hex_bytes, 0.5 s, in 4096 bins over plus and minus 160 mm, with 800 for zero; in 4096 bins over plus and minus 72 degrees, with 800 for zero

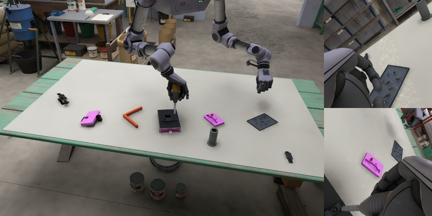R 82 645 1006, -2 96 -28, 94 11 32, 25, tips 15 22 124, 22 63 125, 5 60 125, -11 55 122, -36 83 110. L 574 708 1166, -1 99 -17, 10 17 98, 1, tips 16 -34 108, 22 -58 110, 5 -43 74, -11 -40 66, -27 -38 59. Base. Camera 827, 1 58 82, 100 -1 0

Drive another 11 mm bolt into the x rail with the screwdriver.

56DA0A77573C7BD7F7E5580080080080080080080080080080080080080080080063D642A8873D80277EFCD8008008008008008008008008008008008008008008007FE7FD800
